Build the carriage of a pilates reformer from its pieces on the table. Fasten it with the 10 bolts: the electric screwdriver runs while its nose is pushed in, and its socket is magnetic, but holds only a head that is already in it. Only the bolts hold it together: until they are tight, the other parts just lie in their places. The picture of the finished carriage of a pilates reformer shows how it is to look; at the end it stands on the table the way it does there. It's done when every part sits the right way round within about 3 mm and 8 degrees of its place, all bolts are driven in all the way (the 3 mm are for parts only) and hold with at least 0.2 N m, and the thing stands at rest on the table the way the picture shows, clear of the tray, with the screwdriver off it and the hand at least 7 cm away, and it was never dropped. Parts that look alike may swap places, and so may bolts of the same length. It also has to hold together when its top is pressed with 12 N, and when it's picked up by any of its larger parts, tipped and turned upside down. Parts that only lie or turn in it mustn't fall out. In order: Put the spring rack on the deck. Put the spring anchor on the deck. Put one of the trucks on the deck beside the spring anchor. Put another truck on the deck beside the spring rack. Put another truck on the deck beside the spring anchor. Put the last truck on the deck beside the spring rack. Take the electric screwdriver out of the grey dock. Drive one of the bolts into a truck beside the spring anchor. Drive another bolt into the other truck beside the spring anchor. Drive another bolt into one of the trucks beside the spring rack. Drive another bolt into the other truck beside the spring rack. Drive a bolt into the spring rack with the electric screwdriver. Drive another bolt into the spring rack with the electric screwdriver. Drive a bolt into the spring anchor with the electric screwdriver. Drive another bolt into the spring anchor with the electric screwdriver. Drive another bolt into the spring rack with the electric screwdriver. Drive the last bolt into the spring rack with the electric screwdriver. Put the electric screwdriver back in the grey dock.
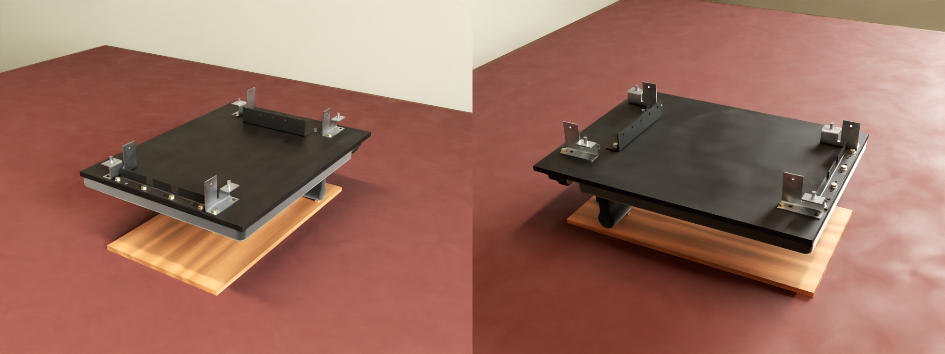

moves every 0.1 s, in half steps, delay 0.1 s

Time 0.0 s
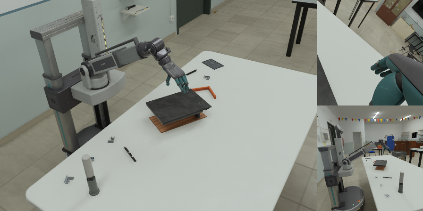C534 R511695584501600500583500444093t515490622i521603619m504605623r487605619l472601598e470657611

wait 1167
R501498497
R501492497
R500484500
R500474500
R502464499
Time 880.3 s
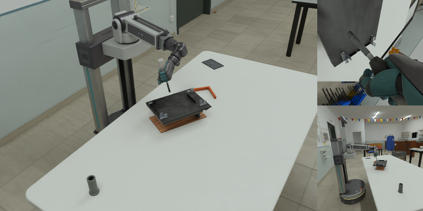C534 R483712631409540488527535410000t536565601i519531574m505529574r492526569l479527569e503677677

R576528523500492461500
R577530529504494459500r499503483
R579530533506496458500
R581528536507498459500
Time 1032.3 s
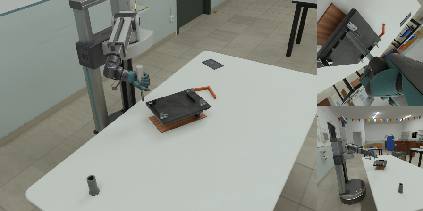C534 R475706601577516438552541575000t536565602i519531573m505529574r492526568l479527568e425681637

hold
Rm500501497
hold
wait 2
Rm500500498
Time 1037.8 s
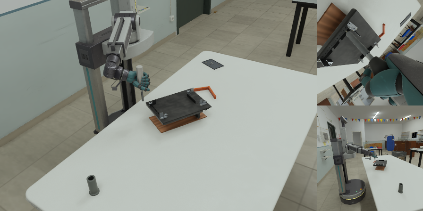C534 R475706601577516438552541575000t537566601i519531574m506529574r492526568l479527568e425681637

hold
hold
Rt498505498m499500498
hold
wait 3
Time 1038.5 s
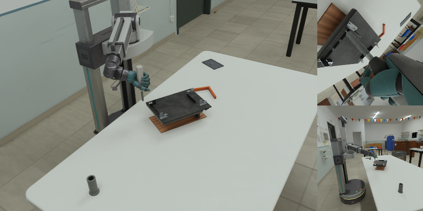C534 R475706601577516438552541575000t536565602i519531574m506529574r492526568l479527568e425681637

Rm500500498
Rt497506496i500499491
Rm501500498
hold
Rl503501486
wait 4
Ri501499491
hold
Rt498506497
hold
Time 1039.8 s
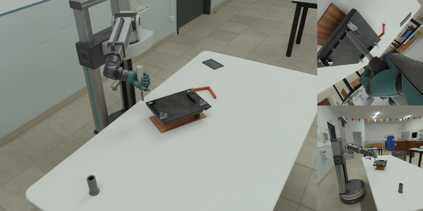C534 R475706601577516438552541575000t537565602i519531574m506529574r492526568l479527568e425681637

Rm500500497
hold
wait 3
Rr501503484
R507500500
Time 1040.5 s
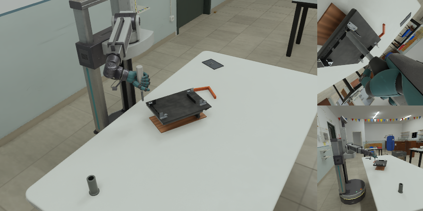C534 R475706601577516438552541575000t537565602i519531574m506529574r492526568l479527568e425681637

R518500503504500502500
R532504507
R545510511502498503500
R546522512500498504500
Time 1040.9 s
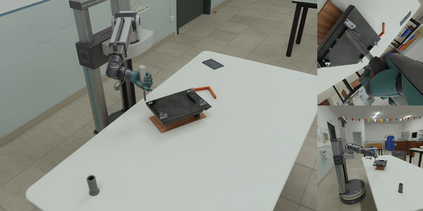C534 R479707602577517438552540576000t537565602i519531574m506529574r492526568l479527568e428681638

R530534508r500503484
R512538505
R503532501
R503520501
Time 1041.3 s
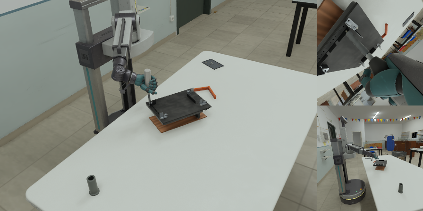C534 R484714604577517439551541576000t537565602i519531574m506529574r492526568l479527568e434686639

R503510501
hold
hold
Ri500500491
hold
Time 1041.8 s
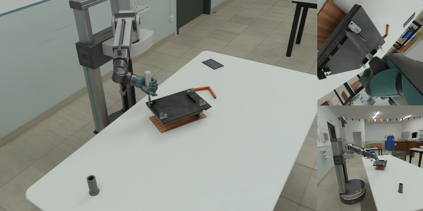C534 R484716604577517439551541576000t537565602i519531573m506529574r492526568l479527568e434688639

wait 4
Ri501499491
Rt497507496m500499498
hold
hold
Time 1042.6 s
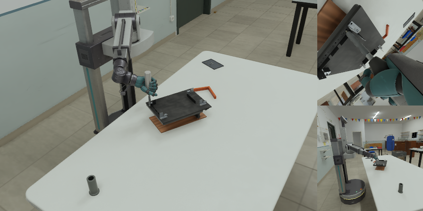C534 R484716604577517439551541576000t536565602i519532573m506529574r492526568l479527568e434688639

hold
hold
hold
hold
Rm500500498
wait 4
Rt498506496
hold
hold
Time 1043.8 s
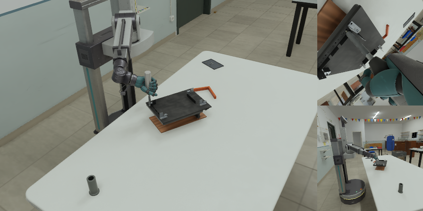C534 R484716604577517439551541576000t537565602i519532573m506529574r492526568l479527568e434688639

Rr499503484
hold
Rm500501497
hold
hold
Rr500503484
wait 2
Ri500498491m500500497
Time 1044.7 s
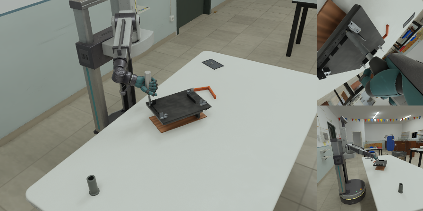C534 R484716604577517439551541576000t537566601i519532573m505529574r491526568l479527568e434688639

hold
hold
hold
Rm500499498r501503484
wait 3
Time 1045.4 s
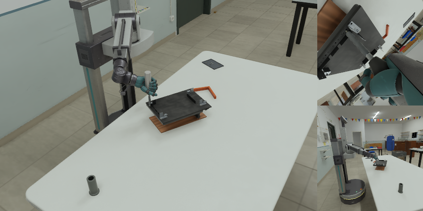C534 R484716604577517439551541576000t537565601i519531573m505529574r492526568l479527568e434688639

hold
Rt497506497
hold
hold
Ri501499492m500500497
hold
hold
Rr500503484
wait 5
R503500501
R504502502
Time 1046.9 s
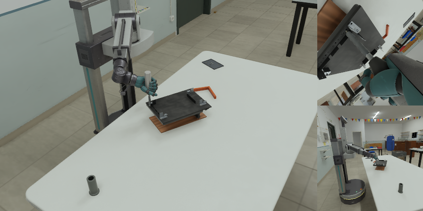C534 R484716604577517439551541576000t536565602i519531574m505529574r492526568l479527568e434688639

R505502501
R505502501
R504502502
hold
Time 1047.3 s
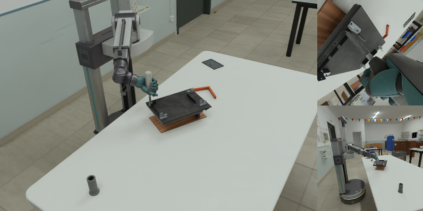C534 R485717604577517439551541576000t536565602i519531574m505529574r492526568l479527568e434689639

hold
hold
Rt498506497
hold
Rm500500498
Rt498506496i500499491
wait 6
Ri501499491
R502502499
R502504499
R503506501
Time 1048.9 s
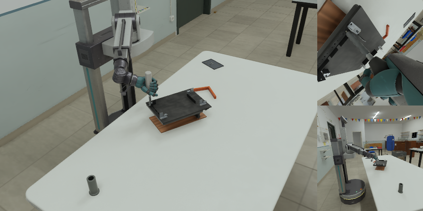C534 R485717604577517439551541576000t537565602i519531574m505529574r492526568l479527568e434689640

R503508501t497506497
hold
hold
R502502499
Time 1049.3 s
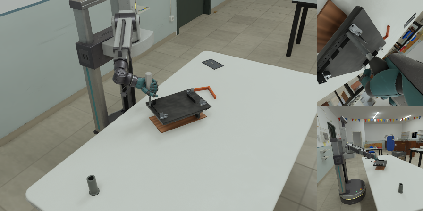C534 R485719604577518439551541576000t537565602i519531573m505529574r492526568l479527568e434690640

R502504499
R502506499m501500497
R502506499
hold
R500506500
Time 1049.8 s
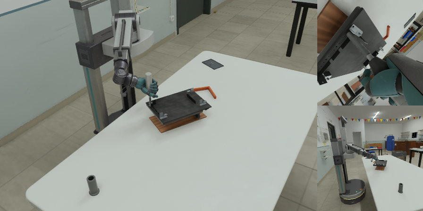C534 R485719604577518439551541576000t537565602i519531574m506529574r492526568l479527568e434690639

hold
Rt497506496
hold
R502506499m500500498
